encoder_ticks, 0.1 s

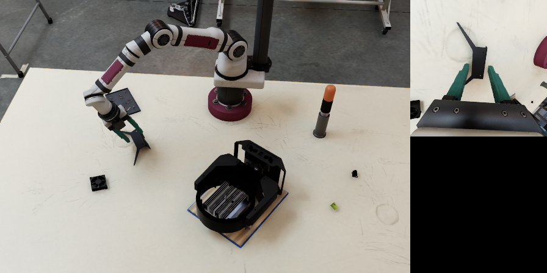R joints 56 57 72 -25 90 -113, 230 -329 52, -22 36 -91, -46 78 42, 45. Camera 1338 30 1267, -68 -6 -73, -9 100 0
2685,2699,2868,1763,3071,757,45

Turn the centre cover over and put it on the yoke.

2686,2706,2892,1779,3031,771,45
